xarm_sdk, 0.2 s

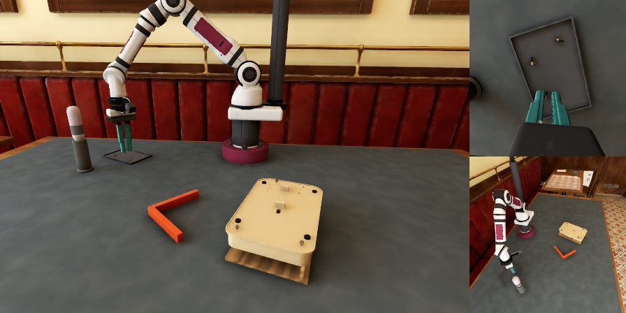R 81 -410 41, 0 0 -100, -69 73 0, 10. Camera 898 12 334, -93 -5 -35, -6 100 1
arm.set_servo_cartesian([81.0, -410.2, 41.2, 179.9, 0.1, -136.7])
arm.set_gripper_position(108)

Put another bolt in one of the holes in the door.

arm.set_servo_cartesian([84.8, -407.1, 36.7, 179.9, 0.1, -136.9])
